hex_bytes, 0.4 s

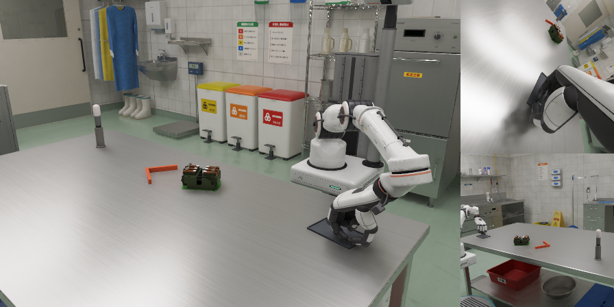R 332 590 947, 10 99 10, -68 -1 73, 1, tips 24 50 155, 25 83 157, 9 62 105, -14 57 94, -30 56 84. Base. Camera 598, 0 33 95, 100 1 0

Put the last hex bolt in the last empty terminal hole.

80583C81F800800800FE3800800800800800800800800800800800800800800800800800800
